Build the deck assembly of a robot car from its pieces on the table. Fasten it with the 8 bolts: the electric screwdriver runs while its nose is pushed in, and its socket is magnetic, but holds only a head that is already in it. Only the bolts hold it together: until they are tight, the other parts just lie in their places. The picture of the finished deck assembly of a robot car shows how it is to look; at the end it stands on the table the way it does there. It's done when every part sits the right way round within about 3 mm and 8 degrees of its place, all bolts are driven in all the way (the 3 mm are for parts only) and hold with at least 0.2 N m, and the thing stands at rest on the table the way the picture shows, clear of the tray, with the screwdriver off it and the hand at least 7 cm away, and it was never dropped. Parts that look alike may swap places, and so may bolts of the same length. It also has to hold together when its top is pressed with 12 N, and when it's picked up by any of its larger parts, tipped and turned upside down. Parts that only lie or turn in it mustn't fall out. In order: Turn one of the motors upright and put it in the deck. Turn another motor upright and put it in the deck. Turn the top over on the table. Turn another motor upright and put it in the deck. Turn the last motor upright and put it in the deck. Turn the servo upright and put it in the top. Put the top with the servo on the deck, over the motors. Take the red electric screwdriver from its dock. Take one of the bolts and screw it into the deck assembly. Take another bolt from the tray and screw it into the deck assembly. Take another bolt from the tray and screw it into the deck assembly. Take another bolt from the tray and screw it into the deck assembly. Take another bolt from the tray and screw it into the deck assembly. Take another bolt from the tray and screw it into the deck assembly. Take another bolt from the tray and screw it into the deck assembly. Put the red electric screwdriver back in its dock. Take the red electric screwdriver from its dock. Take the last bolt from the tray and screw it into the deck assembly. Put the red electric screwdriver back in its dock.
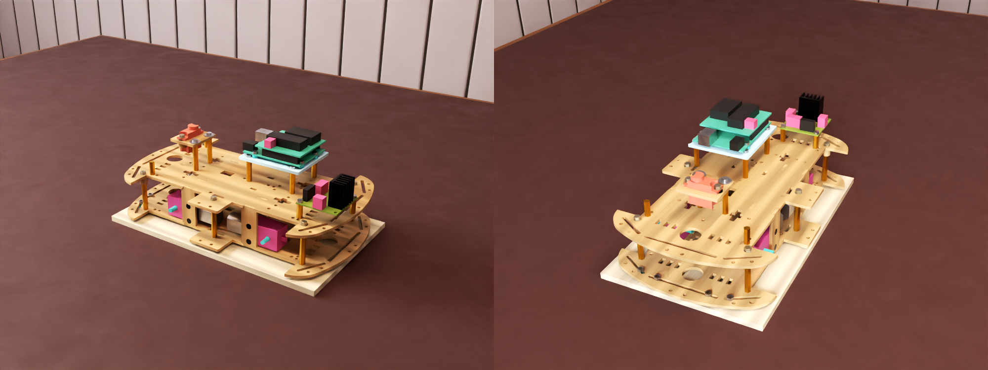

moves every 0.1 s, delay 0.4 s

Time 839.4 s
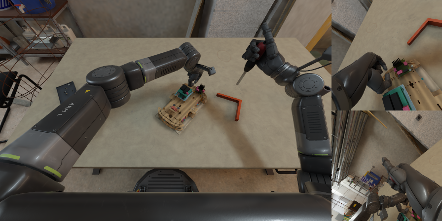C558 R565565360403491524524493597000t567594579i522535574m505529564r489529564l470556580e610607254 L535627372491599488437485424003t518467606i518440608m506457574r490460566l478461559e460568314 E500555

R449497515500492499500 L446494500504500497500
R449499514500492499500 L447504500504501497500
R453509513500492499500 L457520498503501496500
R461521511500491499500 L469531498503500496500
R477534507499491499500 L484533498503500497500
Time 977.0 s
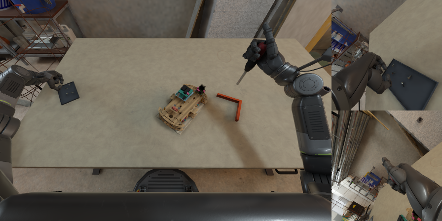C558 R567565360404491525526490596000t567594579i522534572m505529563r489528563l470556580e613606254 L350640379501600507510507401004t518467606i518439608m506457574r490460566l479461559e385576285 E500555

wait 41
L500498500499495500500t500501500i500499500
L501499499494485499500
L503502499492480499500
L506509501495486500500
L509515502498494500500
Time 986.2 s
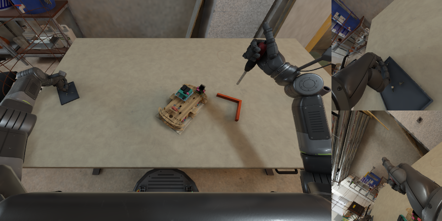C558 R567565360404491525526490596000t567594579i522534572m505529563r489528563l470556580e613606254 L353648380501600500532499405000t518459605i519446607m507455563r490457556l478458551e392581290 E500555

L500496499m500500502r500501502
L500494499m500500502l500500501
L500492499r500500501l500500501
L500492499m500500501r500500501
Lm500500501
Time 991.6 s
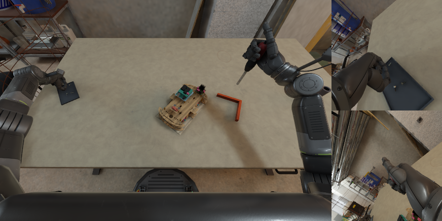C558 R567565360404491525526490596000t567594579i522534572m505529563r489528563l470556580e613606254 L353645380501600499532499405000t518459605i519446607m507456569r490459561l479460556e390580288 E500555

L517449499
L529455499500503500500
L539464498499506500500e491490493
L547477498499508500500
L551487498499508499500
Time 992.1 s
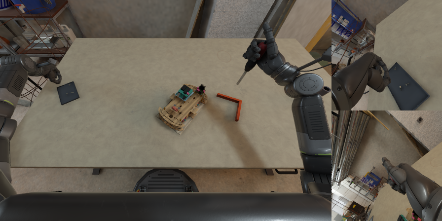C558 R567565360404491525526490596000t567594579i522534572m505529563r489528563l470556580e613606254 L355628380500600499532499405000t518459605i519446607m507456569r490459561l479460556e384577282 E500555

L555495496498509499500
L557497495498509500500
L556498495499508500500
L556499496499508500500
L555499497499508500500
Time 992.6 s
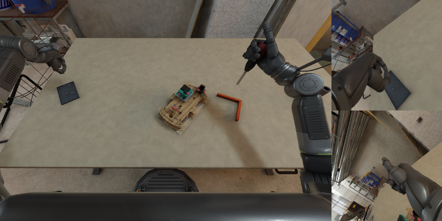C558 R567565360404491525526490596000t567594579i522534572m505529563r489528563l470556580e613606254 L375613380500600499523499403000t518459605i519446607m507456569r490459561l479460556e380573279 E500555

L555499498499509499500
L552499497498508499500e512503513
L552500496498508500500
L553499495499508500500
L555498495499509500500
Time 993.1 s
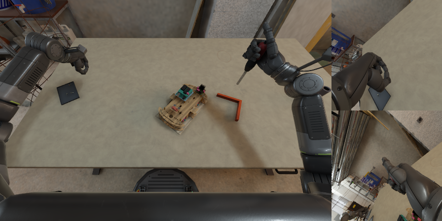C558 R567565360404491525526490596000t567594579i522534572m505529563r489528563l470556580e613606254 L403613378499600497508497400000t518459605i519446607m507456569r490459561l479460556e383577282 E500555

L556497496499509500500
L554498496499508500500
L555498496499508500500
L555498496499508500500
L555499497499508500500e529501520
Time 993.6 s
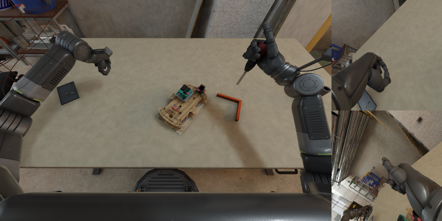C558 R567565360404491525526490596000t567594579i522534572m505529563r489528563l470556580e613606254 L431613377498600494493494400000t518459605i519446607m507456569r490459561l479460556e391580289 E500555

L555500498499508500500
L554499498499508500500
L555499497499509500500
L553499497499508500500
L553499497499508500500
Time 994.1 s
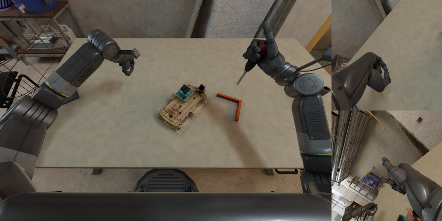C558 R567565360404491525526490596000t567594579i522534572m505529563r489528563l470556580e613606254 L459612376497600493479492402000t518459605i519446607m507456569r490459561l479460556e404582299 E500555

L553498498499508499500
L554497498500508499500e539492513
L553498497500508500500
L553497497500508500500
L552499496499508500500
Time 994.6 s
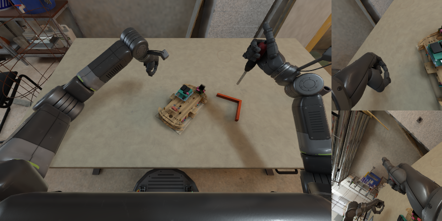C558 R567565360404491525526490596000t567594579i522534572m505529563r489528563l470556580e613606254 L486613375495599491466490407000t518459605i519446607m507456569r490459561l479460556e422582308 E500555

L552499497499509500500
L550505496499509500500e542484503
L548512496499509499500e539479503
L536521497500509499500e529483501
L522529498500508499500e521492499
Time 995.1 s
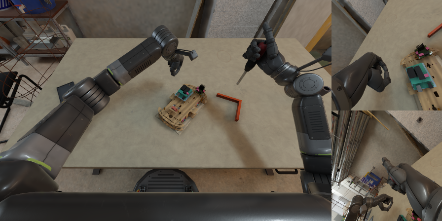C558 R567565360404491525526490596000t567594579i522534572m505529563r489528563l470556580e612606253 L514612374494599490452488413000t518459605i519446607m507456569r490459561l479460556e443578313 E500555

L508529499500506500500e512498498
L501525499e506500499
L499514499500502499500
hold
L499499499
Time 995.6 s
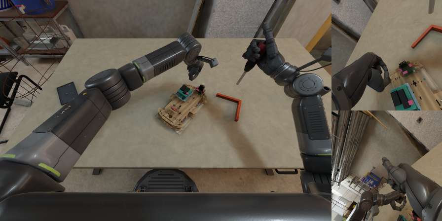C558 R567565360404491525526490596000t567594579i522534572m505529563r489528563l470556580e612606254 L535621373492599489439486422000t518459605i519446607m507456569r490459561l479460556e460570314 E500555

hold
hold
hold
hold
hold
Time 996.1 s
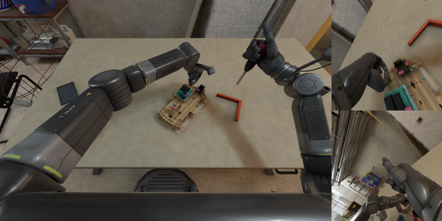C558 R567565360404491525526490596000t567594579i522534572m505529563r489528563l470556580e612606253 L535628373492599489436486424000t518459605i519446607m507456569r490459561l479460556e461571313 E500555

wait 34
L499502499
L500508499e505498500
L500513499
L499512499
L499508498
hold
L499500499
hold
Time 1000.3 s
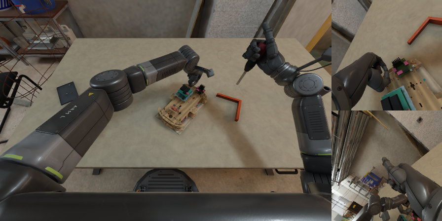C558 R567565360404491525526490596000t567594579i522534572m505529563r489528563l470556580e612606254 L536632373492599489436486424000t518459605i519446607m507456569r490459561l479460556e462571313 E500555

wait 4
L498500498
L498501498
hold
hold
hold
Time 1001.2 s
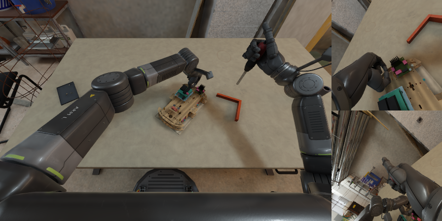C558 R567565360404491525526490596000t567594579i522534572m505529563r489528563l470556580e612606254 L536633373492599489436486424000t518459605i519446607m507456569r490459561l479460556e463572313 E500555

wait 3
Le504505498
hold
L499500499
L499500499
hold
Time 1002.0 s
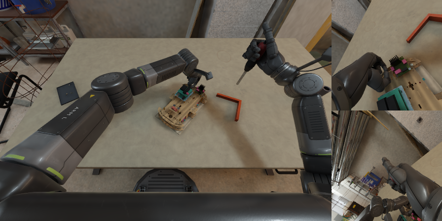C558 R567565360404491525526490596000t567594579i522534572m505529563r489528563l470556580e612606254 L535634373492599489436486424000t518459605i519446607m507456569r490459561l479460556e462572313 E500555

L499500498
hold
hold
hold
hold
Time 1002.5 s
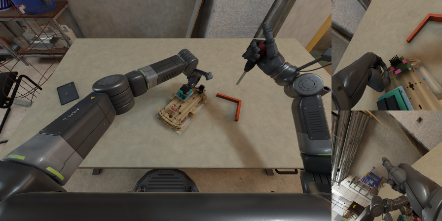C558 R567565360404491525526490596000t567594579i522534572m505529563r489528563l470556580e612606254 L536634373492599489436486424000t518459605i519446607m507456569r490459561l479460556e463574312 E500555

hold
Le504507497
L499500499500500501500t501500500
Lt501500500i500501500
Lt500501500i500499500
Lt500502500i500498500
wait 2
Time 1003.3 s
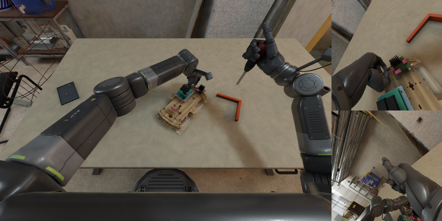C558 R567565360404491525526490596000t567594579i522534572m505529563r489528563l470556580e612606254 L536634373491599489436486424000t518459605i519446607m507456569r490459561l479460556e463576311 E500555

Lt499500500i499498501
L499498499
L500498499i499497502
L501498499e503495502
L503499500
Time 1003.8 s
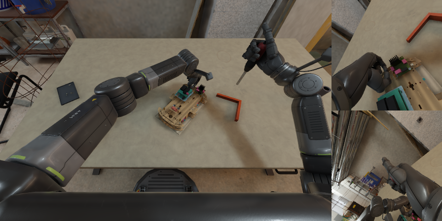C558 R567565360404491525526490596000t567594579i522534572m505529563r489528563l470556580e612606254 L536635373491599489436485424000t519461605i519446606m507456569r490459561l479460556e464575311 E500555

L502499501e506493501
L501499500
L500499500
L499499499
L497499498
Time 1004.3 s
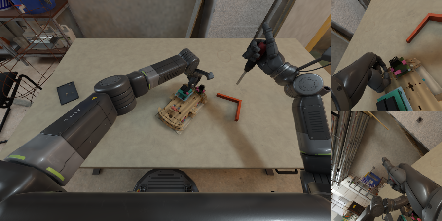C558 R567565360404491525526490596000t567594579i522534572m505529563r489528563l470556580e612606254 L536634373491599489436486424000t518461605i519444607m507456569r490459561l479460556e464574312 E500555

L496499496i500499501e494497502
L495499495
L496499495
L496500494
L496500495i500501500
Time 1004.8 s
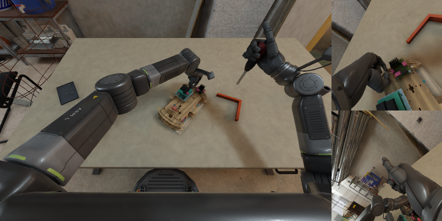C558 R567565360404491525526490596000t567594579i522534572m505529563r489528563l470556580e612606254 L537634373491599489436486424000t518461605i519443607m507456569r490459561l479460556e465573312 E500555

hold
L499499498t501502500i500499500
L500497499i500498500
L500492500t500503500i499496500
L501485501t500503500
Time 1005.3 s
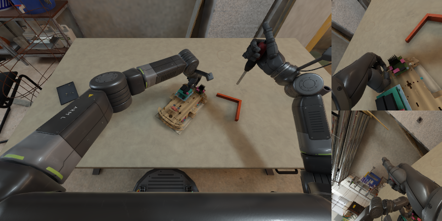C558 R567565360404491525526490596000t567594579i522534572m505529563r489528563l470556580e612606254 L535634372491599489437486424000t518461605i519443607m507456569r490459561l479460556e461572313 E500555

L501483501i500499500m500500502r500500502l500500502
L500488500t500502501l500501503
Lt499502501m500500502r500500502
Lm500500503r500500502
Ll500500501
